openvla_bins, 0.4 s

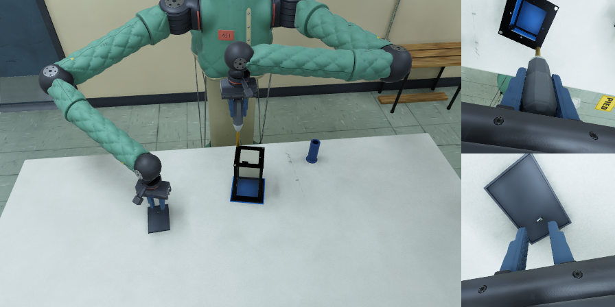R -266 189 1303, 1 70 72, -98 -12 13, 28. L 25 -138 1197, 0 71 71, -100 6 -6, 32. Base. Camera 1114, -1 -70 -72

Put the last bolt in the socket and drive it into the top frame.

129 128 128 128 59 58 47 128 128 128 128 128 128 41 128 128 128
